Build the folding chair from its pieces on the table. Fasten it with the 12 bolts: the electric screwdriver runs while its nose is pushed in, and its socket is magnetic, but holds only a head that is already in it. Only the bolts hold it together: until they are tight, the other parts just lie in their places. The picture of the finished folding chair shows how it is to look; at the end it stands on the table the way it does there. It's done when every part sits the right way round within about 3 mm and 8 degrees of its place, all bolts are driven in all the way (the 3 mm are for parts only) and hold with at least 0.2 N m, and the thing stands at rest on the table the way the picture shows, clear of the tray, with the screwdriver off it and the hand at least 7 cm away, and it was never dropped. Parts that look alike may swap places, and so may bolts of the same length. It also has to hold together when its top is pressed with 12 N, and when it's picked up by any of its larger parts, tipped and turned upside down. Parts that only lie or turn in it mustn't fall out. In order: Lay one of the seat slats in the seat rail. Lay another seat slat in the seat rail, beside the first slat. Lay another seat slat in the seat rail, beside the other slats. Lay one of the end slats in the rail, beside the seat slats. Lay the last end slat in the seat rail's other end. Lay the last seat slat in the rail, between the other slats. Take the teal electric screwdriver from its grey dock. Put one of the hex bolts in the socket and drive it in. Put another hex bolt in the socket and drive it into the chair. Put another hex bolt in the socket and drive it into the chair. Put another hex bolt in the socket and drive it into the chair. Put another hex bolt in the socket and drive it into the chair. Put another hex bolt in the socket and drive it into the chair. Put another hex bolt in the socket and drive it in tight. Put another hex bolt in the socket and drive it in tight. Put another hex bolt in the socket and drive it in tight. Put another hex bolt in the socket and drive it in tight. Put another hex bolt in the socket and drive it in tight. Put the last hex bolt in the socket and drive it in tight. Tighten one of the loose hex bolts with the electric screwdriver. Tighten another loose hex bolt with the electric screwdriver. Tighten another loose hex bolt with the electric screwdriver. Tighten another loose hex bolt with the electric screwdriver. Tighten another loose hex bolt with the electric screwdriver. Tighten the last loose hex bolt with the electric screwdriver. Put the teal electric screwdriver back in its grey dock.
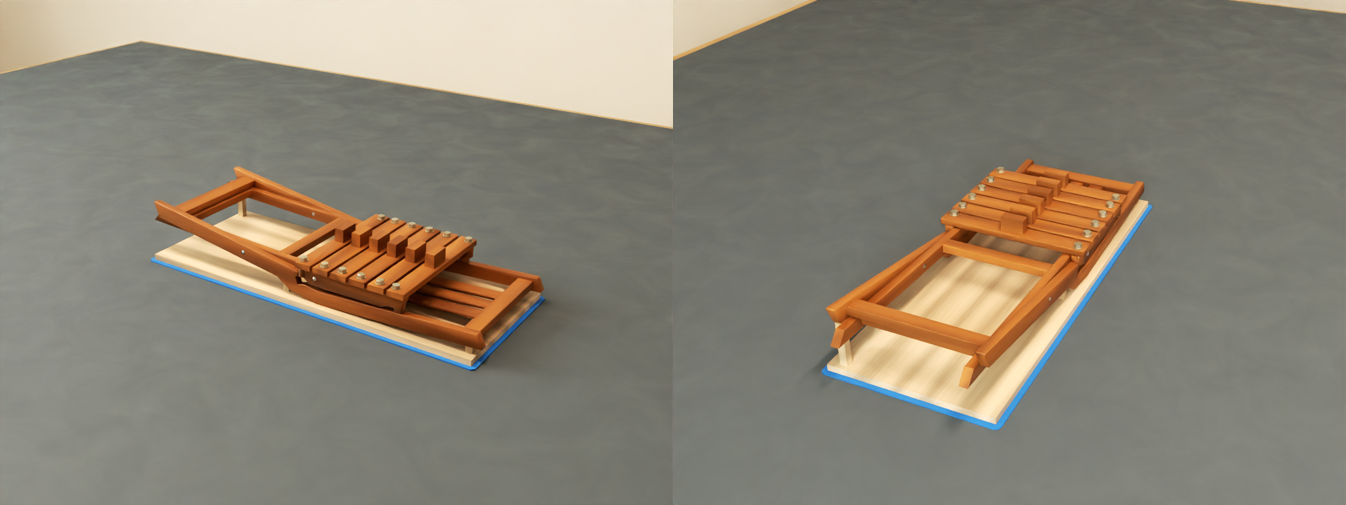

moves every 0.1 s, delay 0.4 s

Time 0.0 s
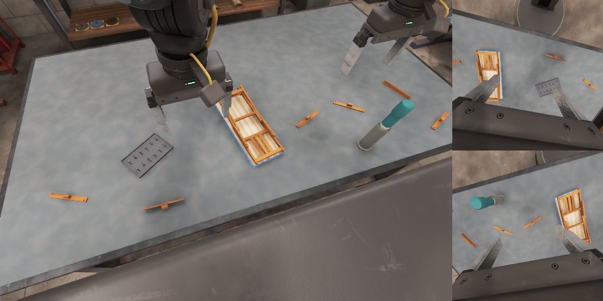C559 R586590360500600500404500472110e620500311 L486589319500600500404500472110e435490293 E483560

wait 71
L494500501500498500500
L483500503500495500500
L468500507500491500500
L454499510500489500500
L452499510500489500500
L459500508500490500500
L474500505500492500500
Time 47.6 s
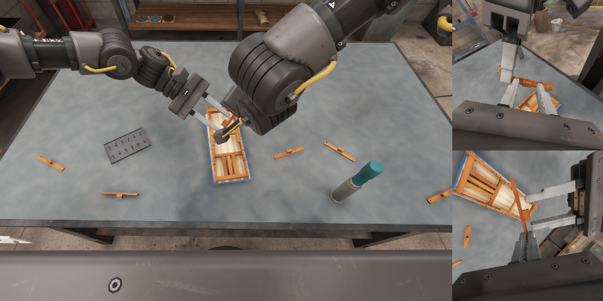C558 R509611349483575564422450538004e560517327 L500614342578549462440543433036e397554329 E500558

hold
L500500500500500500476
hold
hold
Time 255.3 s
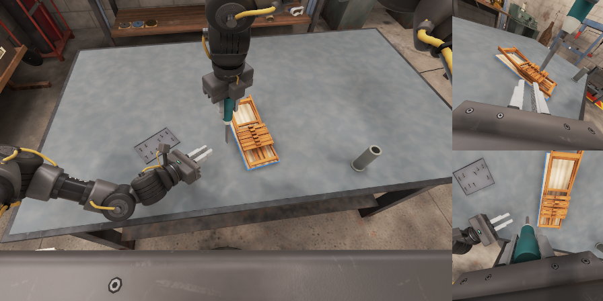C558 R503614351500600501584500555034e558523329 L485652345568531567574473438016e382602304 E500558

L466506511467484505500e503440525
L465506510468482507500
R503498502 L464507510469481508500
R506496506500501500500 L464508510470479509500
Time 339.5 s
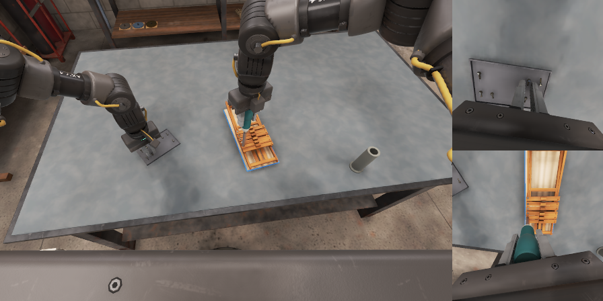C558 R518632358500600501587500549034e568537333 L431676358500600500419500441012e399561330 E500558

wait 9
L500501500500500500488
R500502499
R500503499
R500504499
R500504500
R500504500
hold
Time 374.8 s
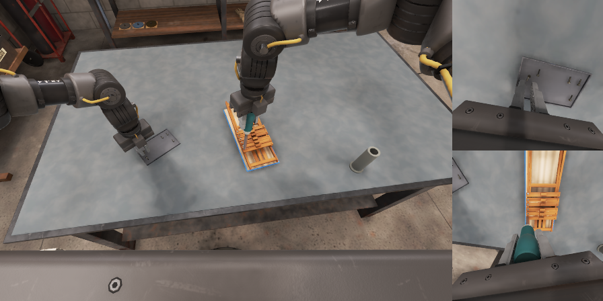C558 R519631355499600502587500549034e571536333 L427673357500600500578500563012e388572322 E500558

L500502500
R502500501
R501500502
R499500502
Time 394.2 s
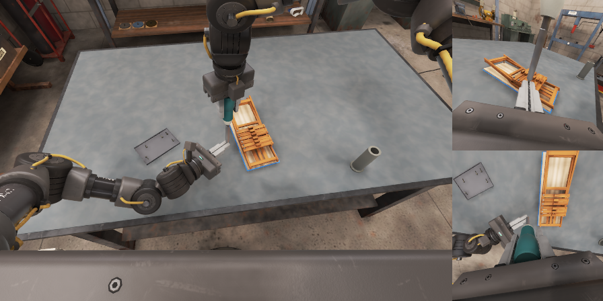C558 R503614351500600501587500549034e558525330 L504652351570518569570500429002e398614305 E500558

hold
hold
hold
hold
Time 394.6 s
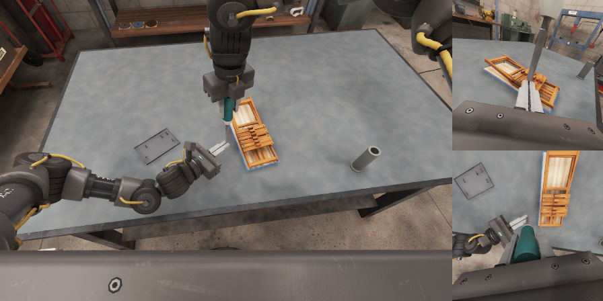C558 R503614351499600501587501549034e559525330 L503652351570518569570500429002e397614305 E500558

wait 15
L500497500501500499500
L500495500504500496500
R500500500 L501493500506500493500
L501493500508500492500
L501493500508500492500
hold
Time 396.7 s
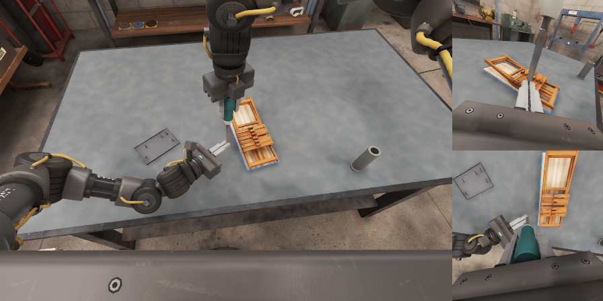C558 R503614351499600501587500549034e558525330 L503652351570518569570500429002e397614305 E500558

hold
L501499500
hold
R500502499501497500500 L500500500
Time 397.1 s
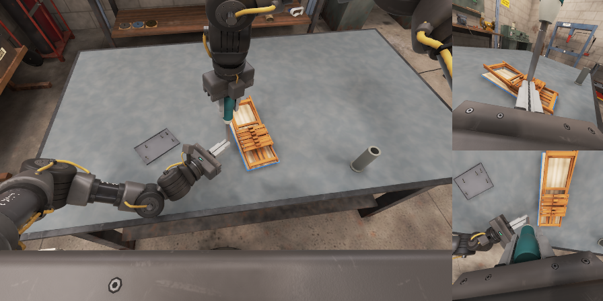C558 R503613351499600501587500549034e558524330 L503650352571504570570499429001e399619302 E500558

R499502499501495500500
R500502499500494500500
R500502500500496500500
L500499500
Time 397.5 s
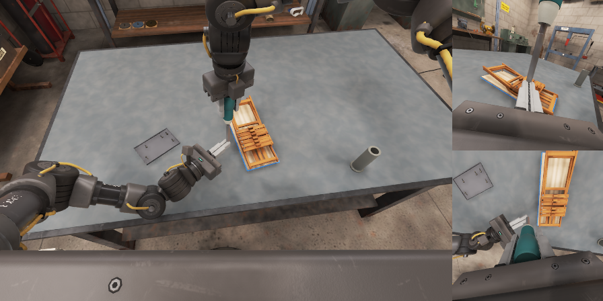C558 R503613351500600501587500550034e558524330 L504650352571503570570499429001e399619301 E500558

R500501500500499500500 L500500500
hold
hold
hold
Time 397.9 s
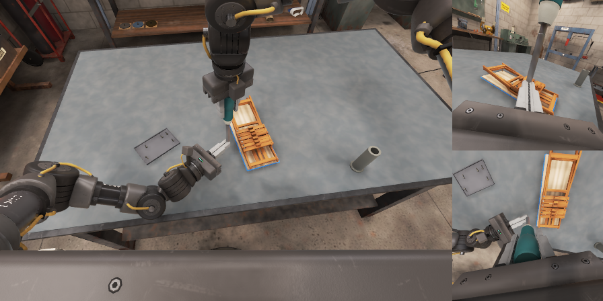C558 R503614351500600501584500555034e558524330 L504650352571503570570499429001e399619301 E500558

hold
hold
hold
hold
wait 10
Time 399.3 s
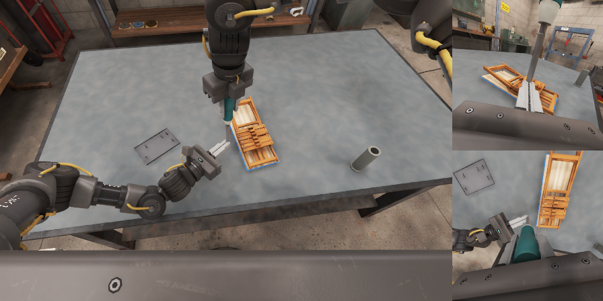C558 R503614351500600501583500555034e558524330 L503650352571503570570499429001e400619301 E500558

hold
hold
L500499500500500499514
L500499500500500499509
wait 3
L497499496
L492498492e493497498
L483499487501500502500
L474500486501500506505
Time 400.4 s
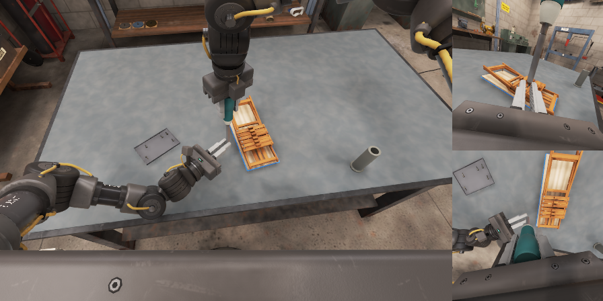C558 R503614351500600501583499555034e558524330 L503650352571503570570499429010e400619301 E500558

L467505491500501515500
L464507501500503525497
L464507510500506532500e466449518
L464506514500508535500
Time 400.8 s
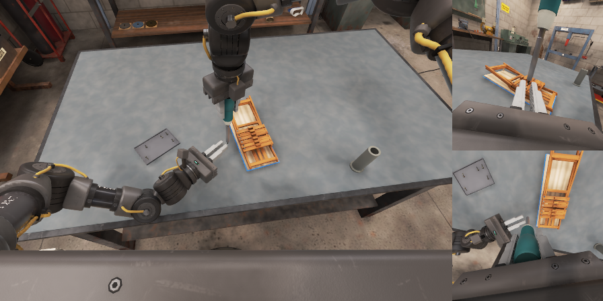C558 R503614351500600501583500555034e558525330 L499650349571504570570501429010e397618300 E500558

L464506516500510536500
L464507517499511536500e484436524
R503498502 L465508517498513535500
R508498506500501500500 L465508519497515535500e498444521
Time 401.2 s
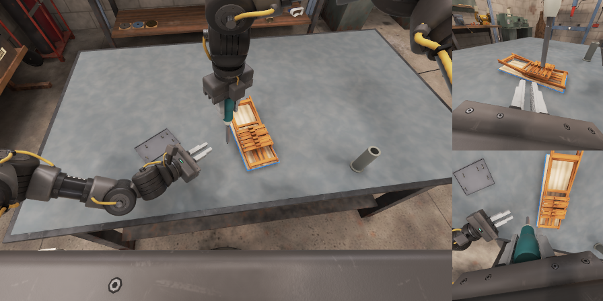C558 R503614351500600501583500555034e558525330 L484653350569531566560527425012e381601305 E500558

R518498514500502500500 L465508520496517534500
R527500522500502500500 L465507521494519533500
R535503530500502500500 L465507521493521532500e519460522
R542507536500502500500 L465508521492522530500
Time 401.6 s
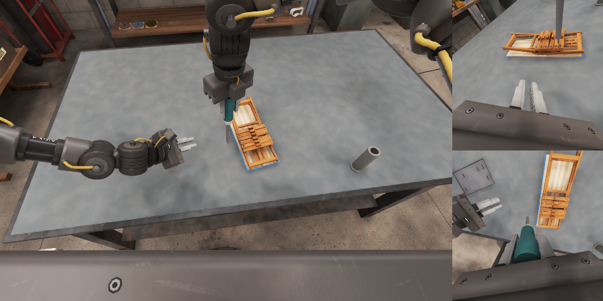C558 R504614352500600501583499555034e558525330 L472656356559558557533547418012e377583311 E500558

R545508538500502500500 L465510520490523528500
R546509537501502500500 L466511520489523527500
R543510533501502500500 L467512519488525526500
R538513529501502500500 L468513518486526524500
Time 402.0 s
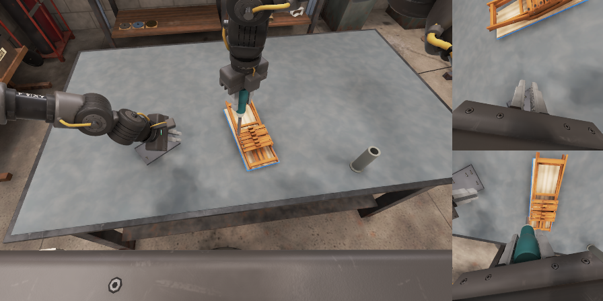C558 R517616363500600501585500553034e566526331 L457660365539585537484545412012e383564320 E500558

R528515521500502500500 L472515517486524521500
R518515514500502500500 L478518514487520517500
R509513507 L487518509491514511500
R503510502 L494515504
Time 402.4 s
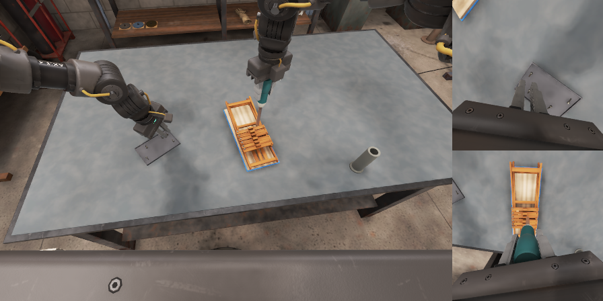C558 R534621376500600501586500551034e573530331 L444664373516598514444521420012e399556329 E500558

R500506499 L498510501499502502500
R499503499 L499506499
R499500500
hold
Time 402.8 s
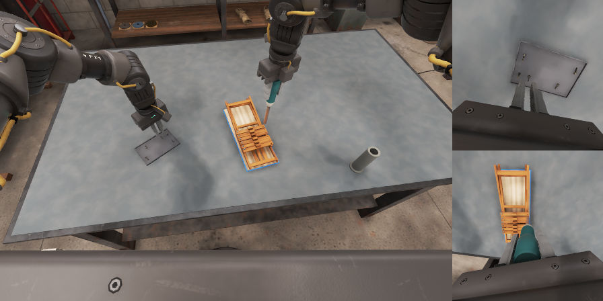C558 R539626379500600501587500549034e574535332 L437671377501600500427501431012e414560334 E500558

hold
hold
hold
hold
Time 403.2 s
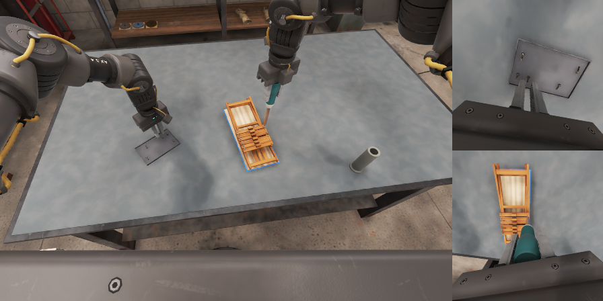C558 R539628379500600501587500549034e574536333 L437672377500600500427500432012e416561334 E500558

hold
hold
hold
hold
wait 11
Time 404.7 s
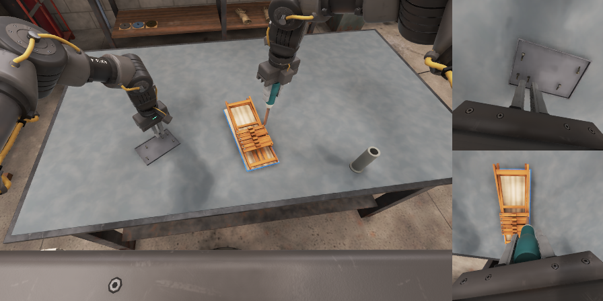C558 R539628380500600501587500549034e574536333 L437672377500600500427500432012e416561334 E500558

hold
hold
hold
hold
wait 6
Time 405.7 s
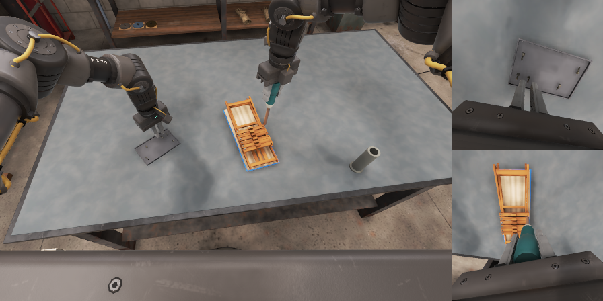C558 R539628380500600501587500549034e574536333 L437672377500600500427500432012e416561334 E500558

R500500500 L500501500500501500500
R498502502 L501505500500503500500
R497503504 L501508500500505500500
R497503503 L501509499
R499502501 L500507499
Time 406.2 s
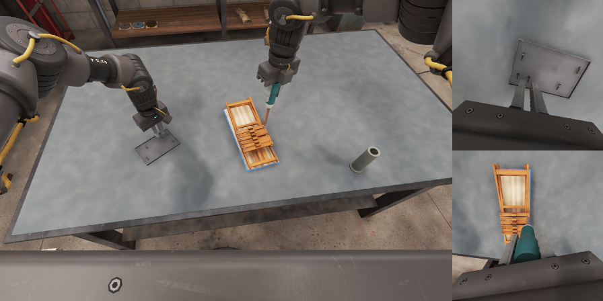C558 R539628380500600501587500549034e574536333 L437672377500600500427500432012e416561334 E500558

R500502499 L500504499
L500501500
R501500499
R501500499
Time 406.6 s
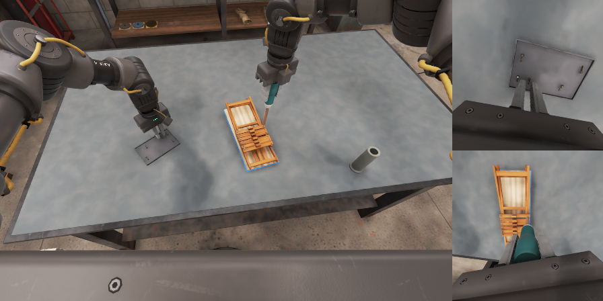C558 R538629381500600501587500549034e572537333 L438675377500600500424500435012e417564334 E500558

R500501499
hold
R500500500
hold
